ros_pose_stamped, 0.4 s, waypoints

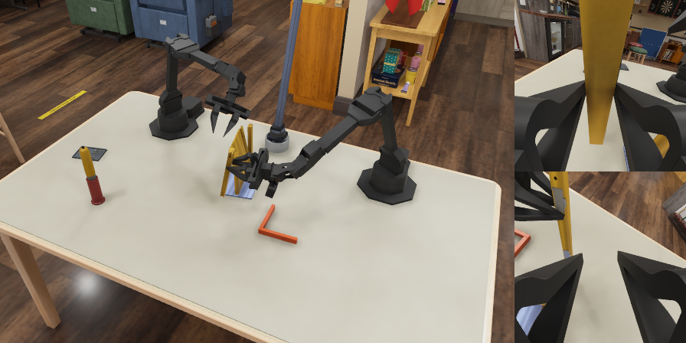R 375 -51 1037, 80 6 -59, 36 -84 41, 34. L 457 33 982, 16 -98 -13, -98 -18 12, 25. Camera 1441 582 1843, -71 -33 -62, -43 90 0
right_pose: {position: {x: 0.3753, y: -0.0514, z: 1.0373}, orientation: {x: 0.852, y: 0.265, z: 0.439, w: 0.103}}
right_gripper: {position: 0.0336}
left_pose: {position: {x: 0.4569, y: 0.0328, z: 0.9825}, orientation: {x: 0.602, y: -0.450, z: 0.476, w: 0.456}}
left_gripper: {position: 0.0247}

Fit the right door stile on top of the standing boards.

right_pose: {position: {x: 0.3753, y: -0.0515, z: 1.0371}, orientation: {x: 0.852, y: 0.265, z: 0.439, w: 0.103}}
left_pose: {position: {x: 0.4408, y: -0.0041, z: 1.0121}, orientation: {x: 0.637, y: -0.277, z: 0.398, w: 0.599}}
left_gripper: {position: 0.0201}
